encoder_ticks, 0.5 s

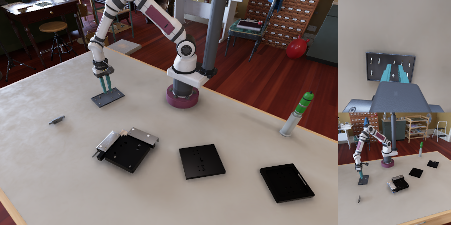R joints 56 41 106 -10 39 35, 221 -329 35, 0 0 -100, -98 20 0, 18. Camera 693 424 652, -59 -43 -68, -60 80 1
2687,2513,3255,1940,2486,2450,18

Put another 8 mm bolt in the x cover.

2685,2519,3258,1939,2475,2458,12
